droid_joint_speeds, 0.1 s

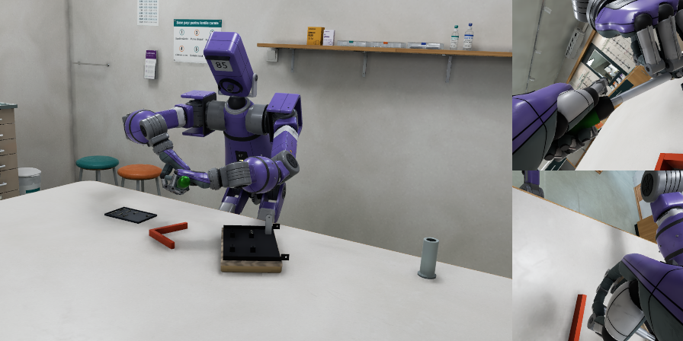R joints 119 23 -77 73 101 -76 -84, 613 -19 868, 41 0 -91, -52 82 -24, 0, tips 20 42 105, 21 53 108, 7 45 63, -10 43 56. L joints 97 17 -37 48 109 -57 -83, 729 27 889, 39 -55 -74, -13 76 -64, 0, tips 65 -95 79, 21 -30 71, 5 -28 60, -11 -25 56. Torso joints 292. Base. Camera 2004 725 1324, -92 -31 -23, -33 94 4

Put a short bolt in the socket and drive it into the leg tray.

[-0.02, 0.08, 0.00, 0.12, -0.01, 0.01, 0.04, 1.00, -0.005, -0.020, 0.015, -0.001, 0.022, 0.015, 0.000, 0.000, 0.000, 0.000, 0.000, 0.000, 0.00, 0.00, 0.00, -0.01, 0.00, 0.00, 0.00, 1.00, 0.000, 0.000, 0.000, 0.000, 0.000, 0.000, 0.000, 0.000, 0.000, 0.000, 0.000, 0.000, 0.000, 0.000, 0.000, 0.00]
